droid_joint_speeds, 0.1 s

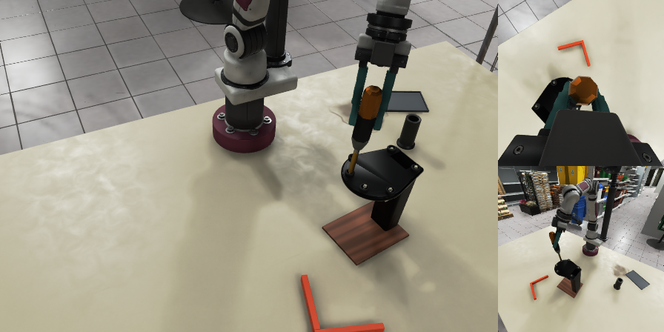R joints -14 11 87 -45 83 35, 428 25 348, 30 -28 -91, -63 -78 3, 30. Camera 937 -445 871, -65 32 -69, 42 91 2

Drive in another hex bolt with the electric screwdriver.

[0.08, -0.11, 0.14, 0.23, -0.26, -0.34, 1.00]
